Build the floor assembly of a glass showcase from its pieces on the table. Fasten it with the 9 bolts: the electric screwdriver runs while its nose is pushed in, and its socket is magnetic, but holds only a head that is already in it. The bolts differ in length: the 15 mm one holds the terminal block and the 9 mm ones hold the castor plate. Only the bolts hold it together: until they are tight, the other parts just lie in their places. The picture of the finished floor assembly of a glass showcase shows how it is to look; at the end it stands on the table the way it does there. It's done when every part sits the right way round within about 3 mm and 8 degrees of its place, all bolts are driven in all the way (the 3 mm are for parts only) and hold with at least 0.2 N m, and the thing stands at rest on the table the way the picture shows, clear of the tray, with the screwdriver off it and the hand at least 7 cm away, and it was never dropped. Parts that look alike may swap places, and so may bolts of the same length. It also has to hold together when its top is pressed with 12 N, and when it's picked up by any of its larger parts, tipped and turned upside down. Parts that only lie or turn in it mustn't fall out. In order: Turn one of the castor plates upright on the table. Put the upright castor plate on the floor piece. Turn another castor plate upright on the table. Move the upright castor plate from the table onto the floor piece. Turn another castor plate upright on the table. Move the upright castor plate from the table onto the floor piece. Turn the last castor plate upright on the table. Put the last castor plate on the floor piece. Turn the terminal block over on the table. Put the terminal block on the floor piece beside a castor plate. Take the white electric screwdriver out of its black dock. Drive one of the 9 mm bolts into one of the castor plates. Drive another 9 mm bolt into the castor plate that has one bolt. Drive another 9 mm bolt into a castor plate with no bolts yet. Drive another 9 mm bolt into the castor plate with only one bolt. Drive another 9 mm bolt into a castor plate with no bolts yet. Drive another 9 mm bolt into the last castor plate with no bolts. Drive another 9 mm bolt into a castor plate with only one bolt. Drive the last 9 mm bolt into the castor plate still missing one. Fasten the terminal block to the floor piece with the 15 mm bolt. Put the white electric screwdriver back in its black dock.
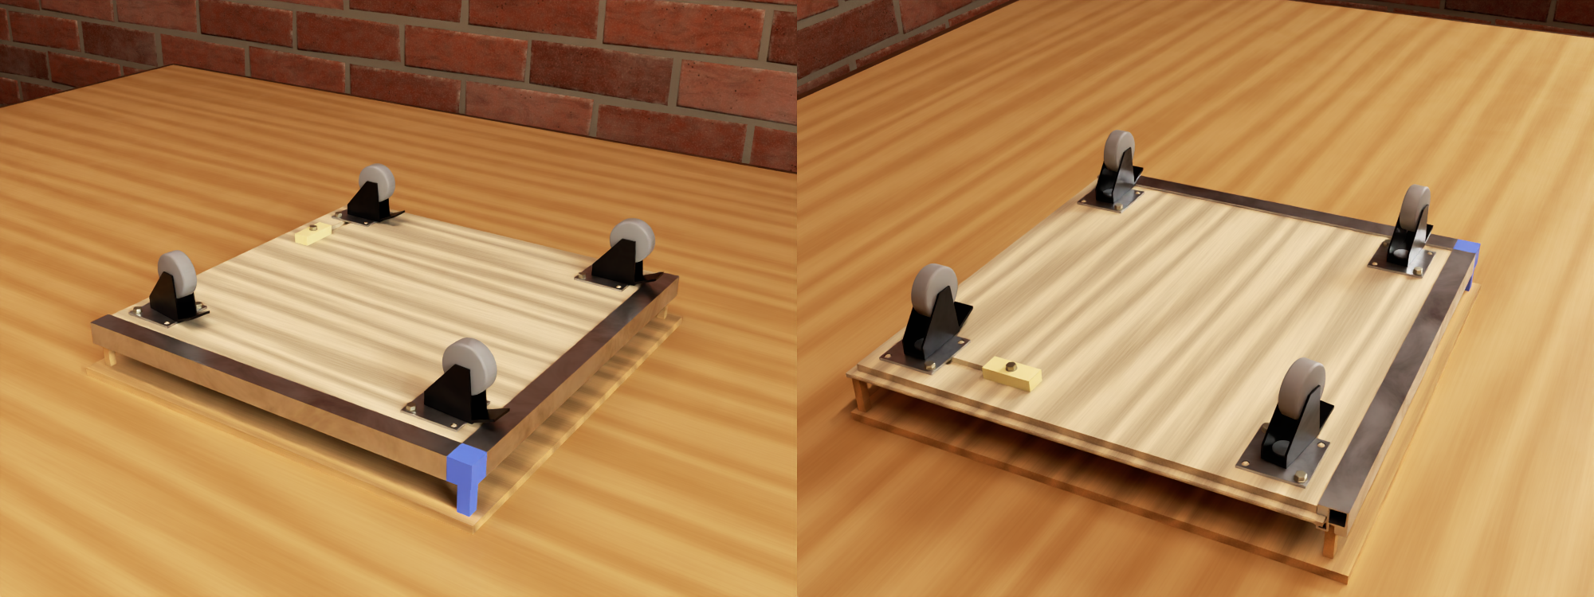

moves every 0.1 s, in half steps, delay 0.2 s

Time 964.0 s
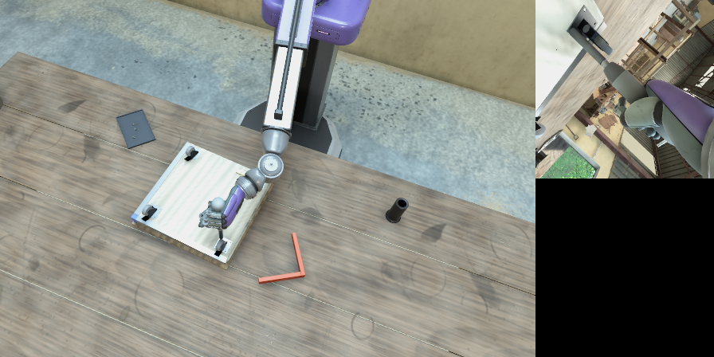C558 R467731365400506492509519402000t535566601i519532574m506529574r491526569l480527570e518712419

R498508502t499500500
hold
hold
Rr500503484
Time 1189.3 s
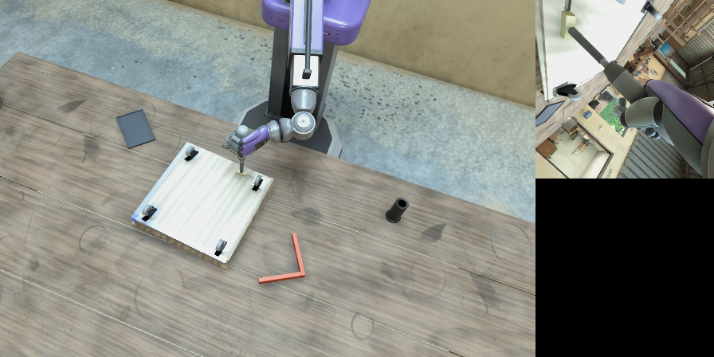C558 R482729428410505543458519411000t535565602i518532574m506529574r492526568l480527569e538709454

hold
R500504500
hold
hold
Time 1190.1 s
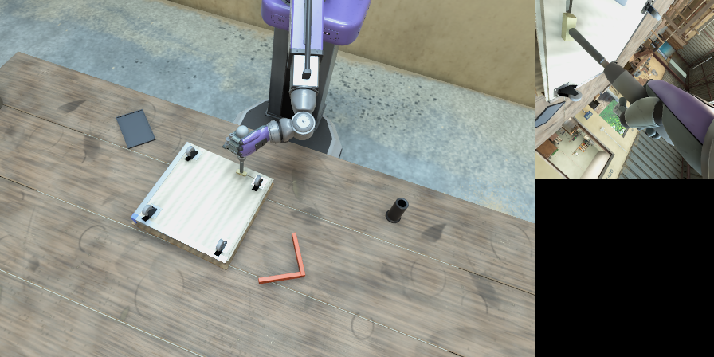C558 R482730428410505543458519411000t535565601i518532574m506529574r492526568l480527569e538709454

R500504500
hold
R500504500
R498504500
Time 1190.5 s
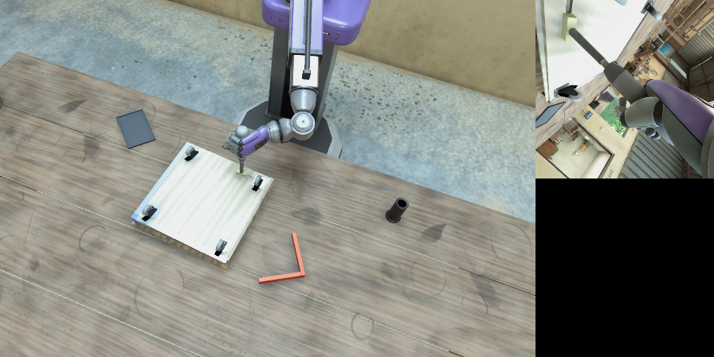C558 R482730428410506543458519411000t535565602i518532574m506529574r492526568l480527569e538709454

hold
R500504500
Rt498502499
R500504500
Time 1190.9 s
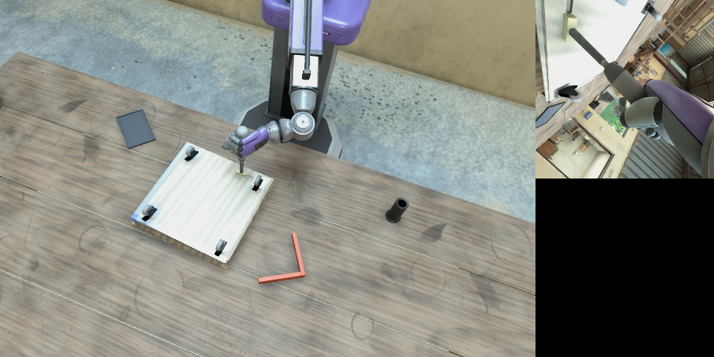C558 R481730428410506543458519411000t535565602i518532574m506529574r492526568l480527569e538709454

hold
hold
R498504500
hold
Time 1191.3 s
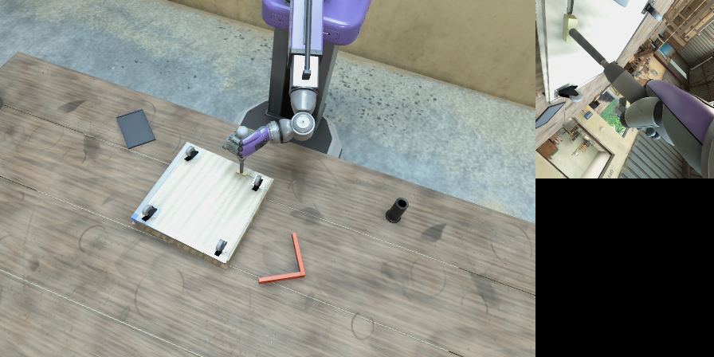C558 R482730428410506543458519411000t535565602i518532574m506529574r492526568l480527569e538709454

hold
R500504500r500502484
Rt499501499
Rl503499482
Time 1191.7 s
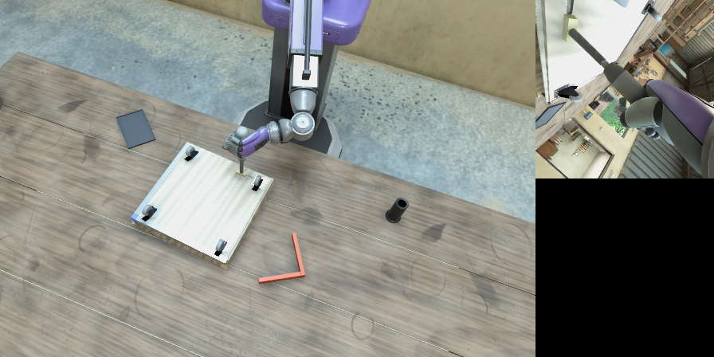C558 R481730428410506543459519411000t535565602i518532574m506529574r491526569l480528569e538709454

hold
Rr501502484
hold
hold
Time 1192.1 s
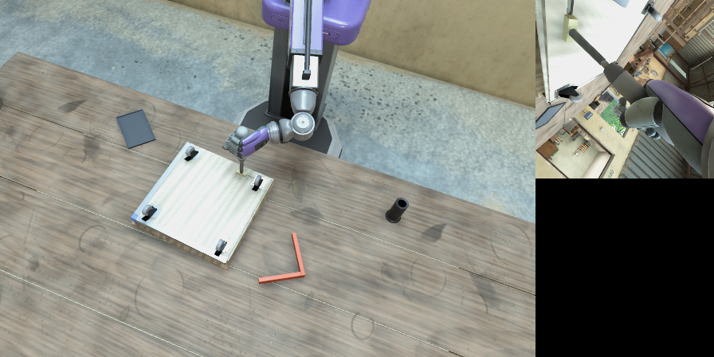C558 R481730428410506543458519411000t535565602i518532574m506529574r491526569l480527569e538709454

hold
hold
hold
hold
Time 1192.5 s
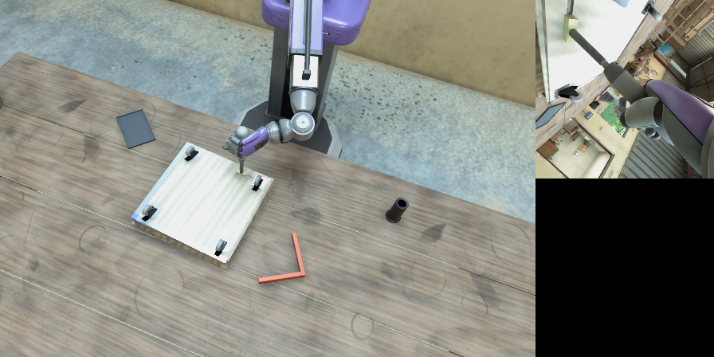C558 R481730428410506543458519411000t535565602i518532574m506529574r492526568l480527569e538709454

R498498502
R498492502t498502500
R498490500
R498492500
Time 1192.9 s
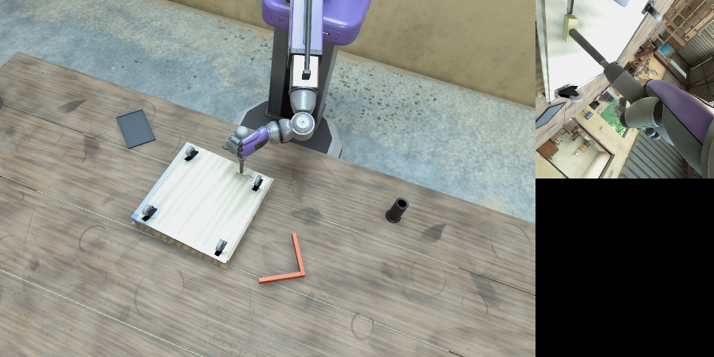C558 R481730428410506543458519411000t535565602i518532574m506529574r492526568l480527569e538709454

R498490500
R500486502
R500482504
R500482504
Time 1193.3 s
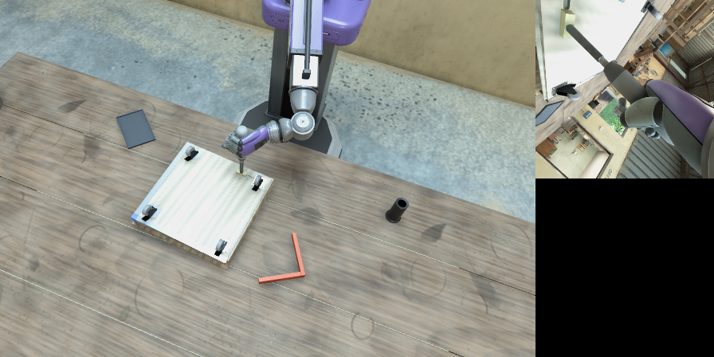C558 R481728428410504543458519411000t535565603i518532574m506529574r492526568l481527569e538708454

R500488504t498502498r499502484
R500494502
hold
Rt498502499
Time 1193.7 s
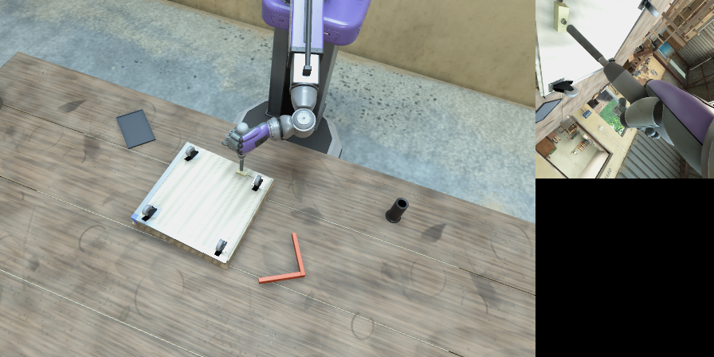C558 R481726428410504543458519411000t535565602i518532574m506529574r492526568l480527569e538706454

hold
Rr500501484
hold
hold
Rl503500482
hold
hold
hold
Rr499502484
hold
Rt498502500l502499482
hold
Rr500502484
hold
hold
Rt498502498
hold
hold
Rl503500482
Rt498502499r500503484
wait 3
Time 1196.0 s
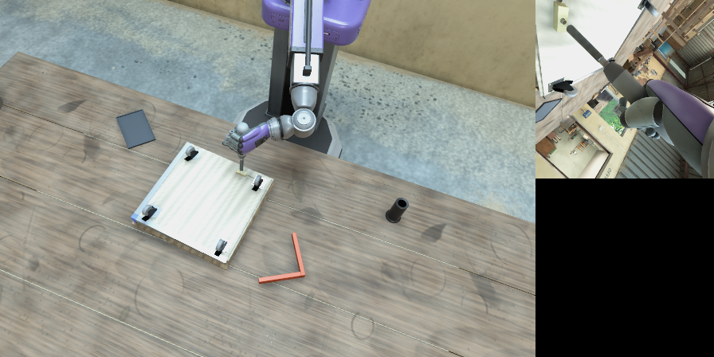C558 R481726428410504543458519411000t534565602i518532575m506529574r492526568l480527569e538706454

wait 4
Rl502500482
Rt498502500
Rr499503484
hold
Rt498502499
hold
R498494502
R498484502t498502498
R504472502498498498500
R522456498498494498500
R543450494498490500500t499502499
R565456491496486500500
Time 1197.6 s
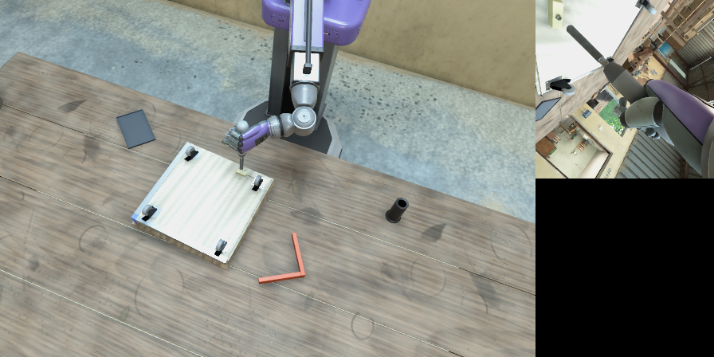C558 R482722428410505542459519411000t534565601i518532574m506529574r492526568l480527569e540701455

R579464491496482498500
R585470487496480498500
R590474486496480500500
R589478488498480500500
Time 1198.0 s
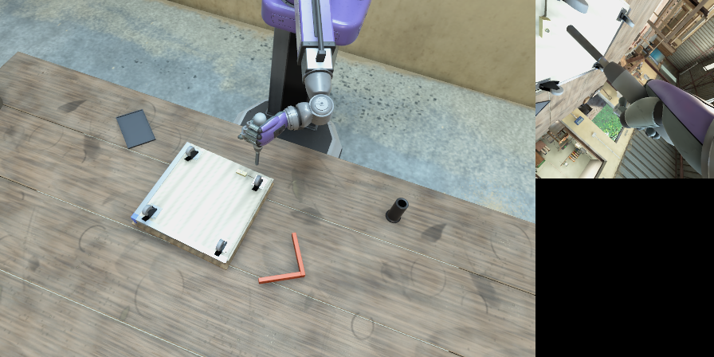C558 R497713425405506531470517406000t535565601i518532574m506529574r491526568l480527569e552695460

R589480488498480498500
R590480484498480498500
R592480482498480498500
R594486482498480498500
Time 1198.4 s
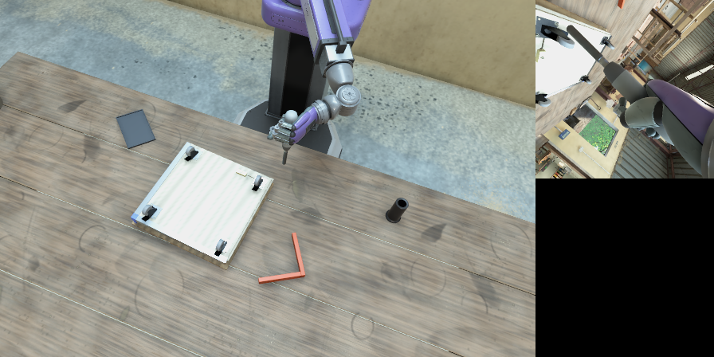C558 R517709421402506517484516402000t535565601i518532574m506529574r491526568l480527569e566691463

R598488480498480498500r500503485
R596488480500482498500
R598490480500482498500t499502499
R602496479500482498500
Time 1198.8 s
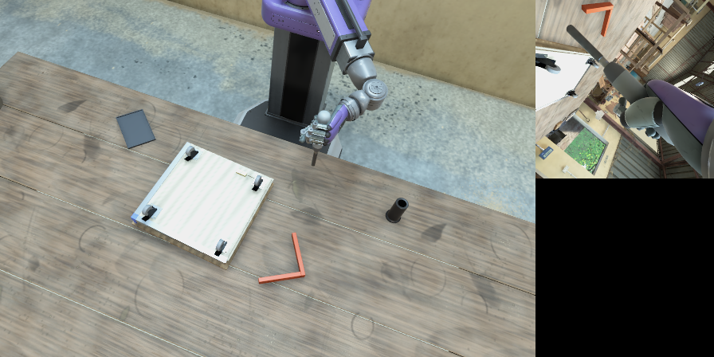C558 R537706416400507502499515401000t535565601i518532574m506529574r492526568l480527569e580689465

R604500477500482498500
R602502479500482498500
R600502480500482498500t499502500
R598500482502484500500
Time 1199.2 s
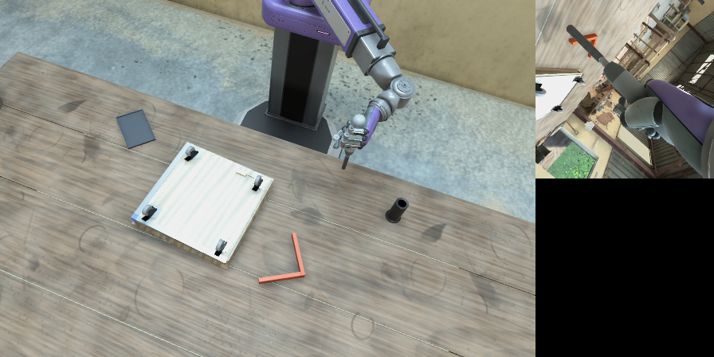C558 R560706410401507489512515402000t535565601i518532574m506529574r492526568l480527569e596690465

R602502479502484500500
R603506475502484498500t499502499
R603512475502486498500
R598514480502486500500t499502498
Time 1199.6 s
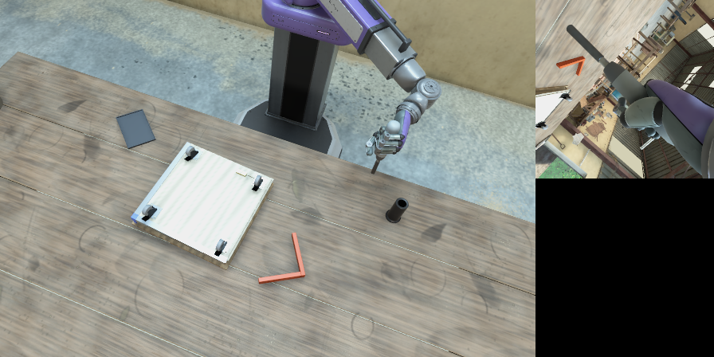C558 R582706405403506478523517404000t535565603i518532575m506529574r492526568l480527569e612691463

R586514483502488500500
R561512489502492500500
R539510493502494500500
R516504497
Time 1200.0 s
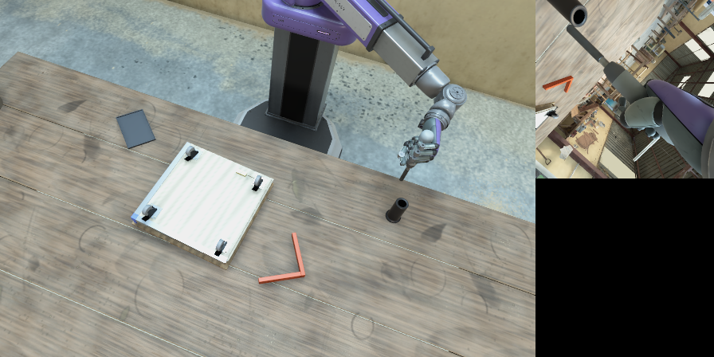C558 R602710401405505469531518407000t535565602i518532575m506529574r492526568l480527569e626694460

hold
hold
Rr499503485
hold
hold
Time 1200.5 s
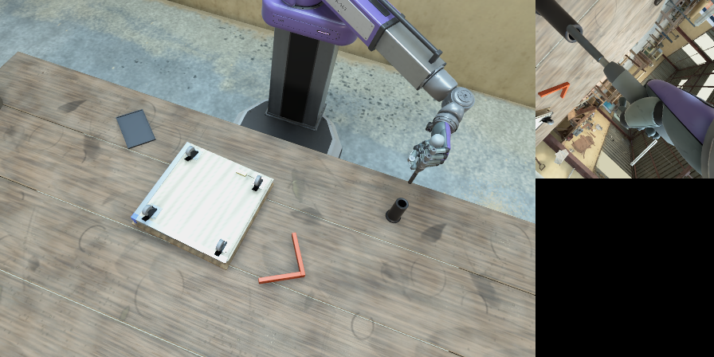C558 R606711400406505467533519408000t535565601i518532575m506529574r491526568l480527569e628695460

hold
hold
hold
Rl502499482
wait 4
R496498496l502500482
R491500487
R484504473
R480506456
R480512452l503500482
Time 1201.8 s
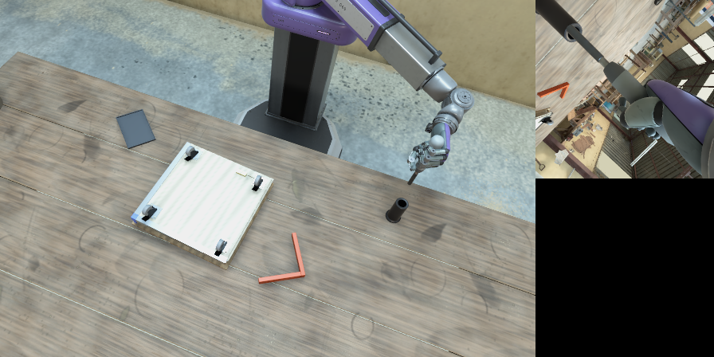C558 R605712398406505468533519407000t535565601i518532575m506529574r491526568l480527569e626695457

R483520460
R488528473
R493536487r500503485
R496542498
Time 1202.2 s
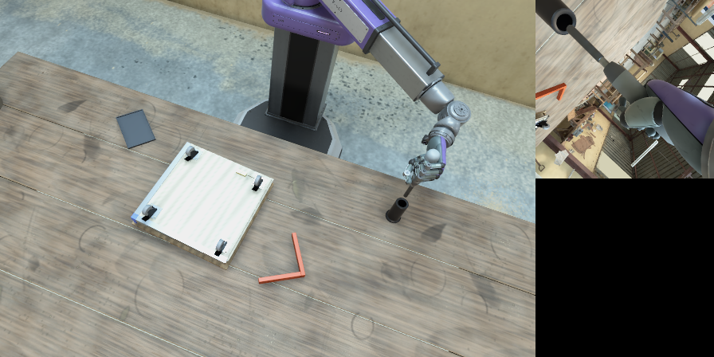C558 R601716388405505468533519407000t535565601i518532575m506529574r491526568l481527569e624699449

R496544502
R498540504
R498542504
R498542502l502499482
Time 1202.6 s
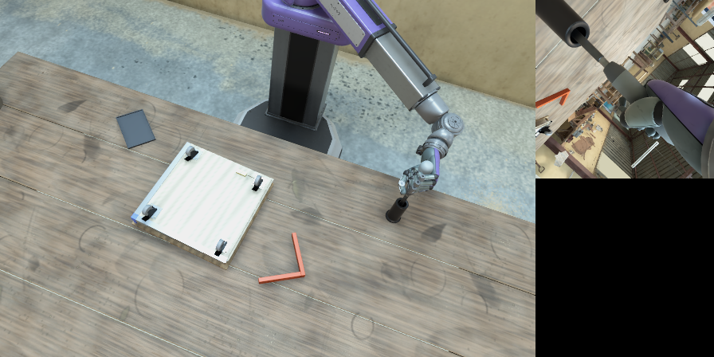C558 R600725387406505468533519407000t535565601i518532575m506529574r492526568l481527569e624708448

R498540502
R498532504
R500522502t499501500
R500512502
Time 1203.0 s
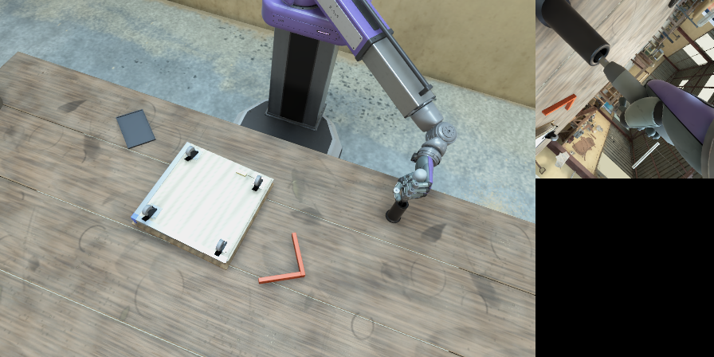C558 R600735387406505468533519407000t535565601i518532575m506529574r492526568l480527569e624716448

hold
Rt499501499l502500482
hold
hold
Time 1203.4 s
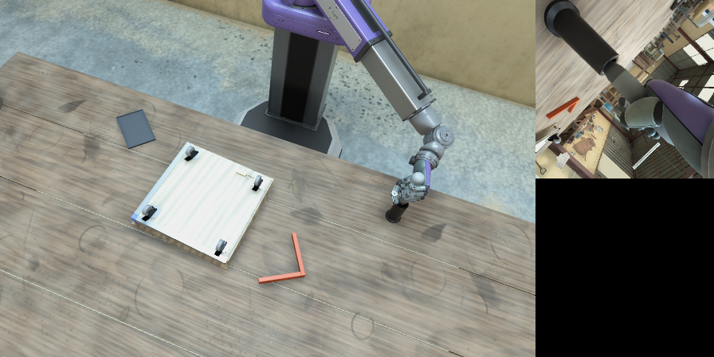C558 R600737387406505468533519407000t535565602i518532575m506529574r492526568l480527569e624717448

hold
R500500500
R500504500r499502484
R500508500t499502499
R500498502
hold
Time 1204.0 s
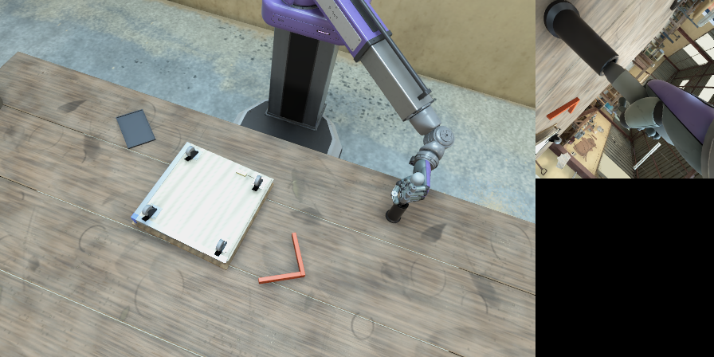C558 R600737387406506468533519408000t535565602i518532574m506529574r491526568l480527569e624717448

hold
Rl503500482
Rr500503484
hold
Rt499500500i501499499r501500500l501501498
Rt499494506i501501513m500501505r500500501
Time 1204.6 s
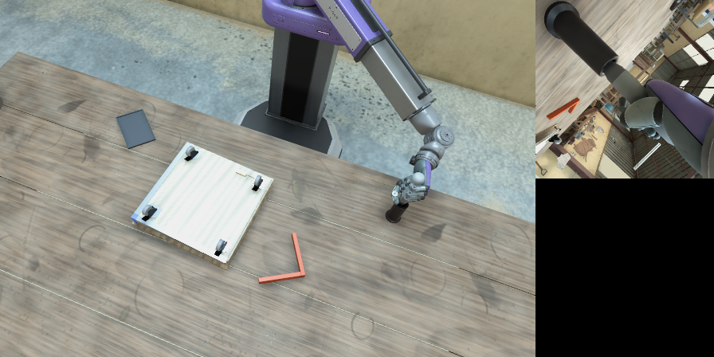C558 R600737387406506467533519408000t535565601i518532574m506529574r492526568l480527569e624717448

Rt498477516i503517536m500508523r499501514l501501501
Rt492451521i503544546m499535544r497521539l498510519
Rt486441514i505566532m498565542r495552549l493538533
Rt483452506i501552511m499564525r497574533l490561526
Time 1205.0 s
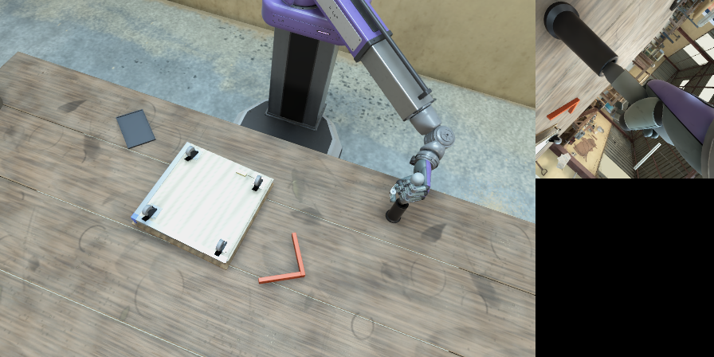C558 R601737387406506468533519408000t534542618i521547610m505539599r491529588l479530578e624717448

Rt486469499i499531498m500536507r499552512l495556509
Rt492485498i498512497m500517499r501525498l499533495
Rm500508498r500510497l502513495
Rr500508497l500508496
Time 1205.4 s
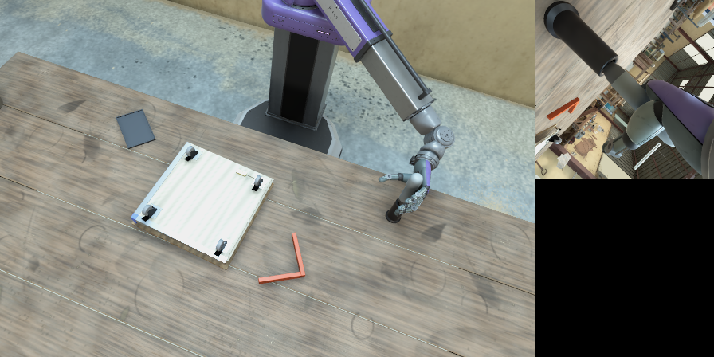C558 R600737387406506468533519407093t516492623i522602620m504599624r488597622l471593603e624717448

R500498502
R506496502r500503499
R518498506
R533500513
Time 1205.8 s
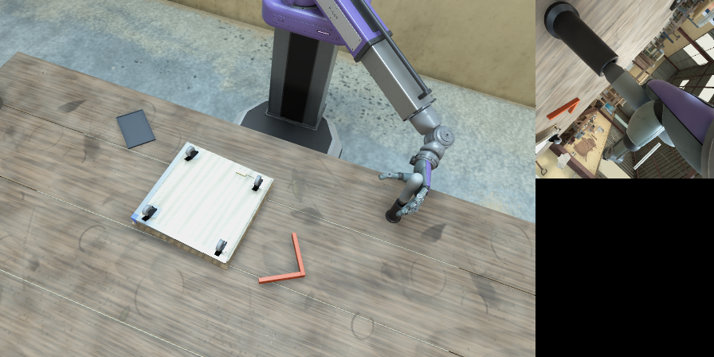C558 R601737388406506468533519407093t515490622i521603619m504605622r488605619l471601599e625717448

R548500520
R562496523
R570494526
R572496526
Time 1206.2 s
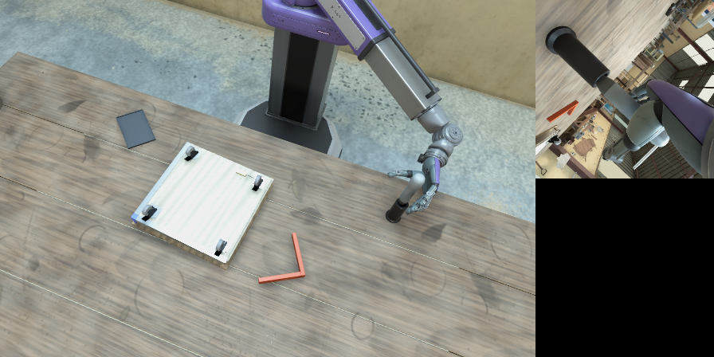C558 R611737391406506467533519408093t515490622i521603619m504605622r488606619l471601599e634717451

R568496524
R553496519
R529494511
R512496505
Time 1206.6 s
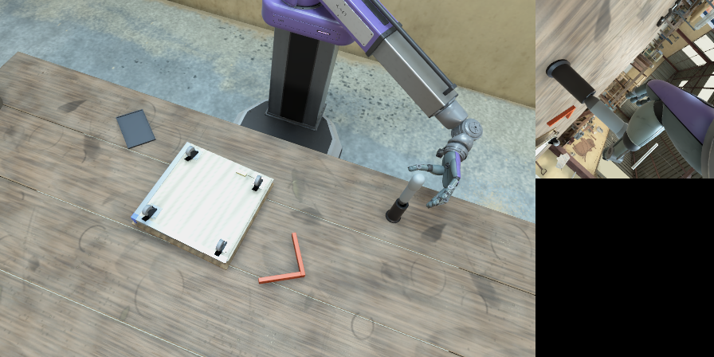C558 R625737396406506467533519408093t515490622i521603619m504605622r488606619l471601599e647717454

hold
hold
hold
hold
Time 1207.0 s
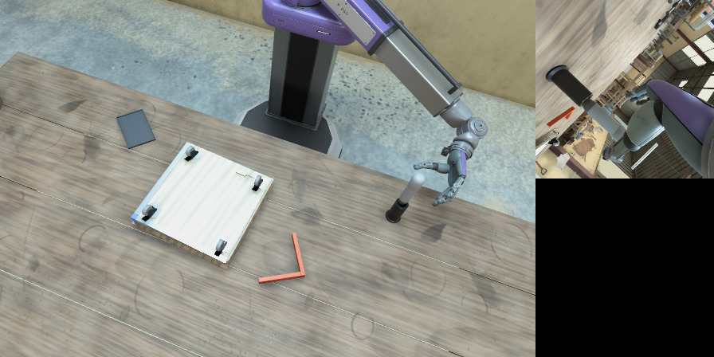C558 R627736396406506467533519408093t515490622i521603619m504605622r488606619l471601599e648717455

hold
hold
hold
hold
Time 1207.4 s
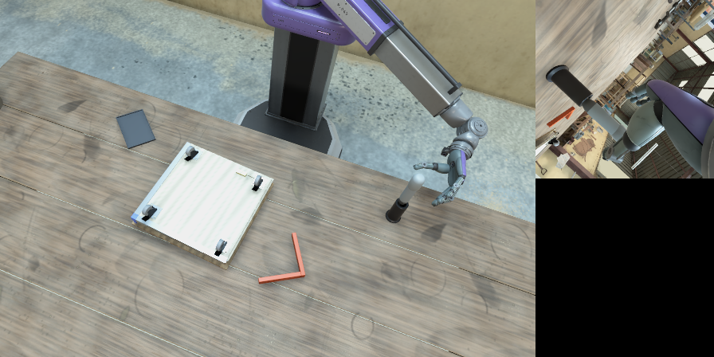C558 R627736396406506467533519408093t515490622i521603619m504605622r488606619l471601599e648717455

hold
hold
hold
hold
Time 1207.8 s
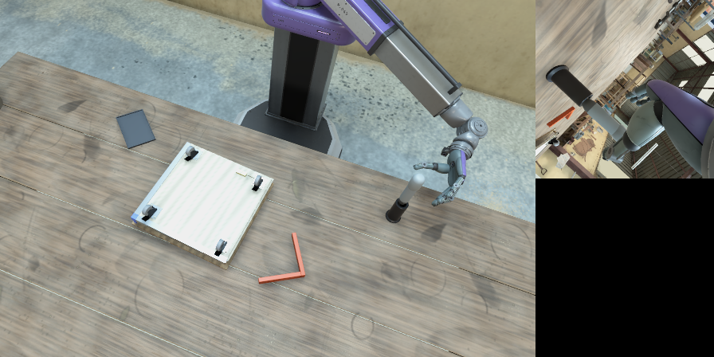C558 R627736396406506467533519408093t515490622i521603619m504605622r488606619l471601599e648717455

done
